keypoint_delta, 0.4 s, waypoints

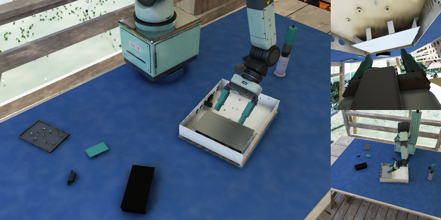R 208 726 774, -50 68 -54, 74 0 -68, 83. Camera 830, 0 68 74, 100 0 0

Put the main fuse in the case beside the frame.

R409504386503490512425491542
